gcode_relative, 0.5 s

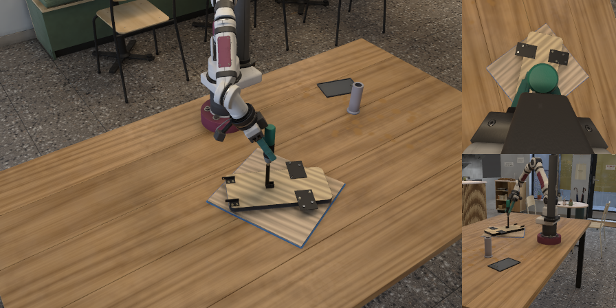R 386 -98 165, 17 46 -87, 94 -35 0, 30. Camera 1183 -754 1045, -63 42 -65, 55 83 0

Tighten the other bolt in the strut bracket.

G91 G1 X0.0 Y0.0 Z0.0 A0.0 B0.0 C0.0 S0.0
